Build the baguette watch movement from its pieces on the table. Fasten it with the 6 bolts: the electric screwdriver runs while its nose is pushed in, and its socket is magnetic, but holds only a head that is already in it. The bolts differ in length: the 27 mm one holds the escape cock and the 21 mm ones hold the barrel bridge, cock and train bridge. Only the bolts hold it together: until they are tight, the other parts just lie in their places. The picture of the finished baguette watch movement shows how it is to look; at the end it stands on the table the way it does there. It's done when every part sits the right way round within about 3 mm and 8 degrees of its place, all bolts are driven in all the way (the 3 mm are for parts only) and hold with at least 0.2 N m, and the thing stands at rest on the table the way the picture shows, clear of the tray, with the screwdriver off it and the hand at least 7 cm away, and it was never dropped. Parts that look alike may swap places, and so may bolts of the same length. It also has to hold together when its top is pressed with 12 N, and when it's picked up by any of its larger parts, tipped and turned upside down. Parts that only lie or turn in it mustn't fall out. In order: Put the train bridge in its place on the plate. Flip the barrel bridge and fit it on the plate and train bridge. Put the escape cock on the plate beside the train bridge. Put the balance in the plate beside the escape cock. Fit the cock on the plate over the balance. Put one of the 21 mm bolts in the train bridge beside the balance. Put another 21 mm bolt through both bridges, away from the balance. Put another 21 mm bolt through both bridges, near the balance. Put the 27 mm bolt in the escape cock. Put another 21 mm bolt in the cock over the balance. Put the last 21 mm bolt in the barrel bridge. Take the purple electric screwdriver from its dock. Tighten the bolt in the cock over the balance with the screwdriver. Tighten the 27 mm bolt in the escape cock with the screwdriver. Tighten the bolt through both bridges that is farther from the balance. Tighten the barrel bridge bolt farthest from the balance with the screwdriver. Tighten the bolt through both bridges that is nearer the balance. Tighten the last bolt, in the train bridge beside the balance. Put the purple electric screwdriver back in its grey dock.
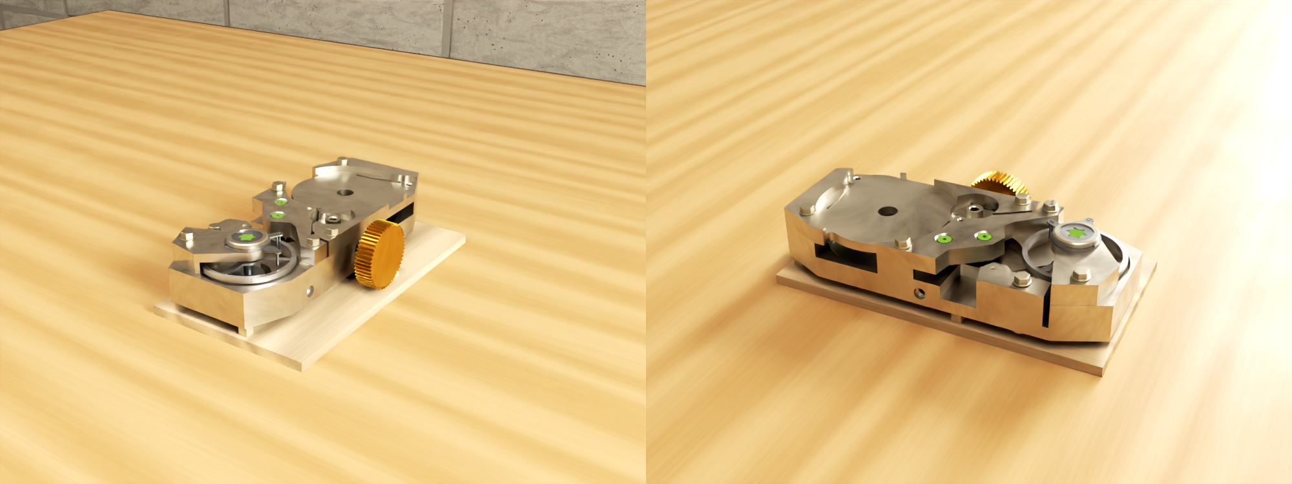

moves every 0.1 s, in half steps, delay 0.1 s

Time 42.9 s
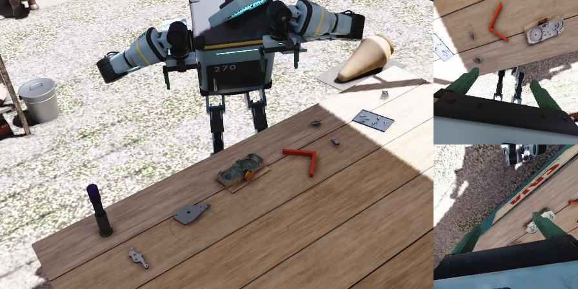C538 R449748655500600500600500509110e381728666 L539734652500600500400500491110e606709676

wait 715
B500499501
B501496505
B502492510
B504487516
B505482521
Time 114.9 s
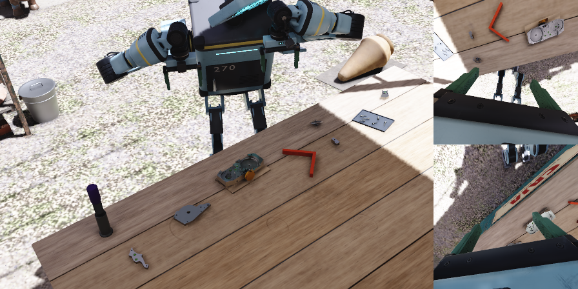C538 R449748654500600500599500511110e381728662 L539734652500600500401500489110e605709678

B506478526
B507474530
B508471534
B509469538
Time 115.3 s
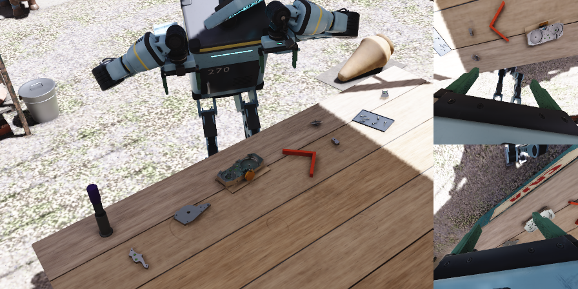C538 R447748646500600500598500519110e379728647 L537734652500600500402500481110e600709684

B510467541
B511465542
B511464543
B511464543
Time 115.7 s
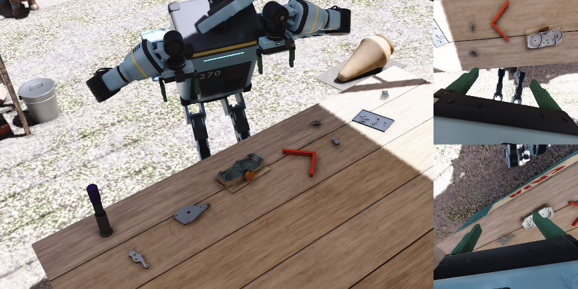C538 R447748634500600500595500532110e379728626 L535734652500600500405500469110e594709691

B511464543
B510465543
B510467541
B509469538
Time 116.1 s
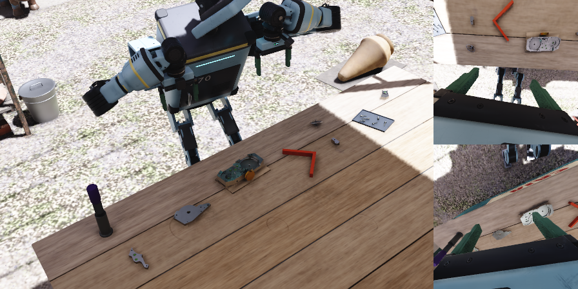C538 R447748622500600500590500544110e381728606 L532734651500600500410500456110e586709698

B508471535
B508474532
B507477527
B505482522
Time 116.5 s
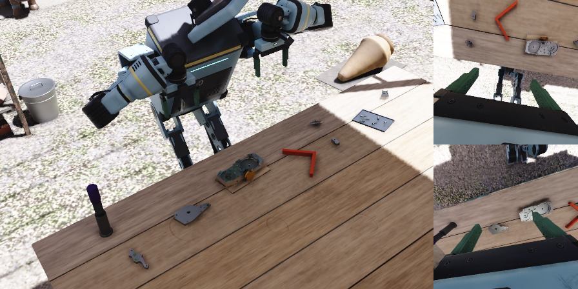C538 R449748613500600500585500553110e385728590 L531734651500600500415500447110e580709702

B504486517
B502490512
B501495506
hold
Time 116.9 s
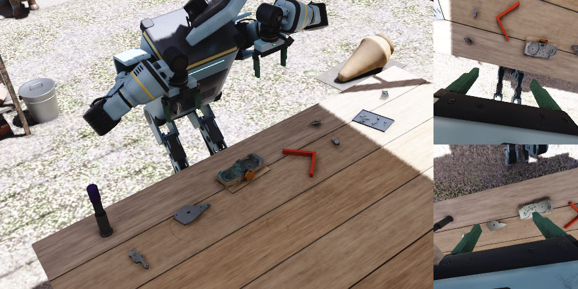C538 R451748608500600500582500557110e387728584 L530734650500600500418500443110e577709704

hold
hold
hold
hold
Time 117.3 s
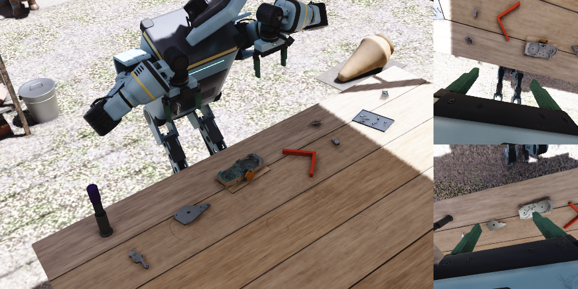C538 R451748609500600500582500557110e387728585 L530734650500600500418500443110e577709704

hold
hold
hold
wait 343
R496504493500506500500
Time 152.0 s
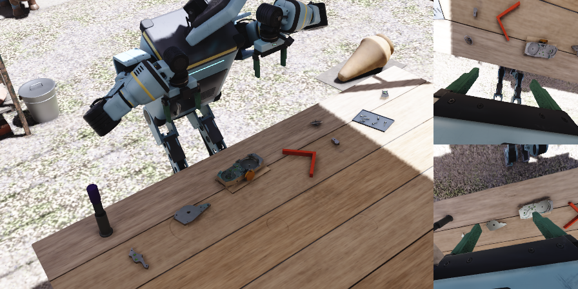C538 R451748609500600500582500557110e387728585 L530734650500600500418500443110e577709704

R492510483500516500497e478496506
R488516474500524500507e466490510
R486518469500530500500e461490512
R487520465500534500500e459490514
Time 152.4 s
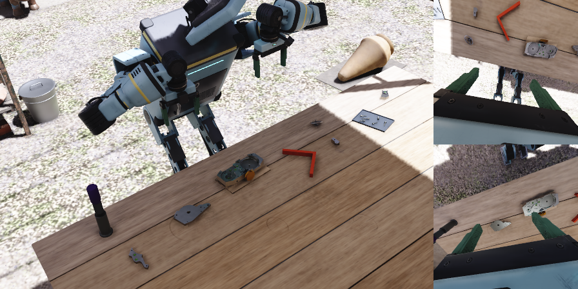C538 R448751603500600500591500542107e380727586 L530734650500600500418500443110e577708704

R485524465500536500496e463496513
R485518465498534499500e465492513
R483522464500534500494e467494514
R483524462500534500504
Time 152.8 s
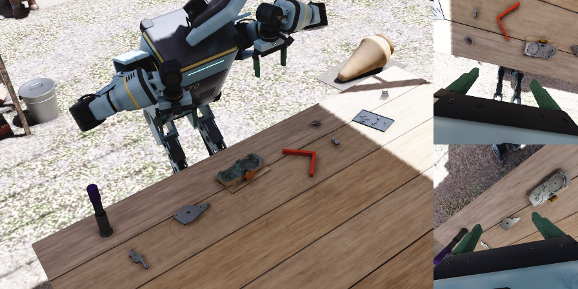C538 R445756596499600501599501517107e373726589 L530734650500600500418500443110e577709704

R483522462500534500490
R483524464500536500500
R484522467498536499500
R484520467498534499500
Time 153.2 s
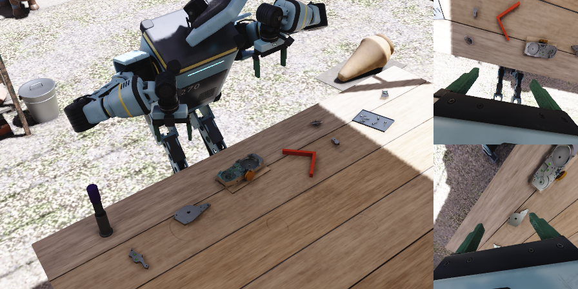C538 R441761588500600500599500489097e368729591 L530734650500600500418500443110e577709704

R483520464500534500500e481504507
R483522464500534500500
R485522463500534500497
R483524464500534500500
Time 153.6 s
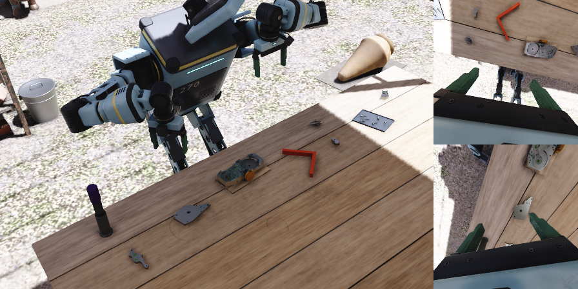C538 R438766580500600501593501464094e365730592 L530735650500600500418500443110e577708704

R483522462498534499500
R483522464500534500500
R485520465500534500496
R485522465500534500500
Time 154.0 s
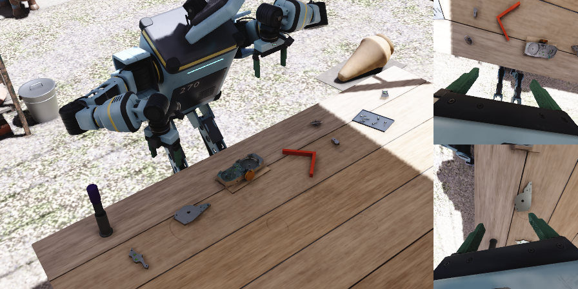C538 R434770572500600501580501440090e362732593 L530734650500600500418500443110e577708704

R483524462500534500500
R485522463498534499500
R485522465498536501496
R484520467499534502500
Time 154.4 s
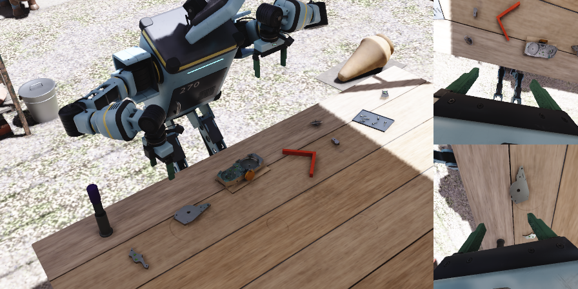C538 R431775563500600500561500421086e361734594 L530734650500600500418500443110e577708704

R485520465500534500500
R483520462500534500500
R483520462500534500496
R483522462498534499500
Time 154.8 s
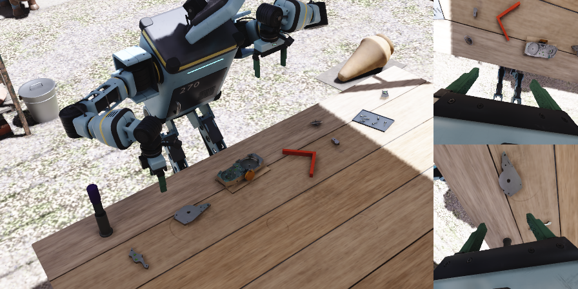C538 R427780555500600501539501408082e362736593 L530734650500600500418500443110e577708704

R483522464498534499500
R482522466500536500500
R483522464500536500496e503498497
R485524465500534500500
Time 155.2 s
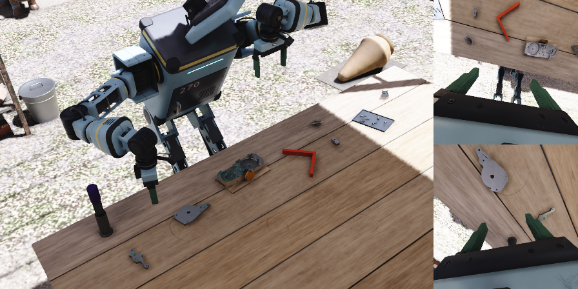C538 R423785547500600501512501401078e362736593 L530734650500600500418500443110e577709704

R485520465500534500500
R485520463498534499500
R483522462498534501496
R483522464499534502500
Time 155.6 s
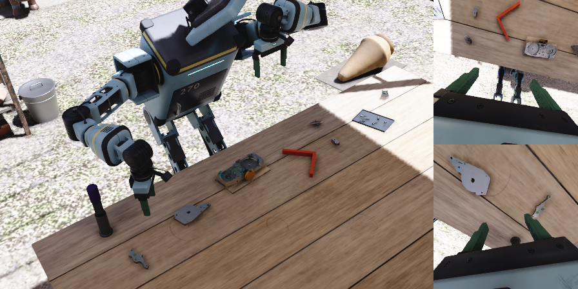C538 R420790539500600501486501401074e364738592 L530734650500600500418500443110e577709704

R484520467500534500500
R484520467500534500500
R483520464498534499497
R485522465498534499507
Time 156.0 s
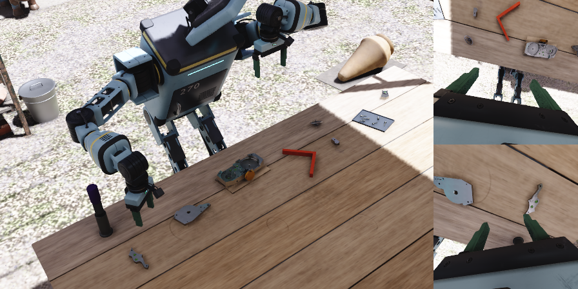C538 R416794531500600501460501408071e367739590 L530734650500600500418500443110e577709704

R485522465500534500500
R485522465500534500500
R485520463498534501496
R485522463499534502500
